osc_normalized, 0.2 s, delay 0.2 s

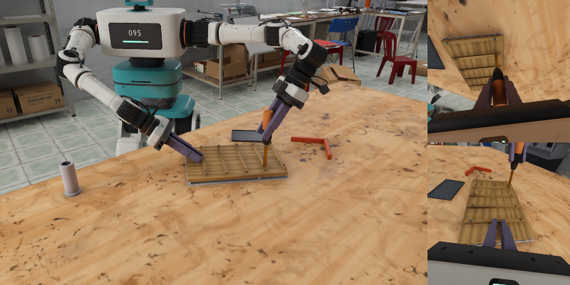R 465 289 40, -4 81 -58, 100 5 0, 12. L 487 496 150, 16 -47 -87, 95 32 0, 30. Base. Camera 1405 475 580, -88 -13 -45, -14 99 0

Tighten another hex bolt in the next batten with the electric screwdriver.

[0.000, 0.000, 0.000, 0.000, 0.000, 0.000, 0.81, 0.003, 0.001, -0.001, 0.000, 0.000, 0.000, 1.00, 0.000, 0.000, 0.000]
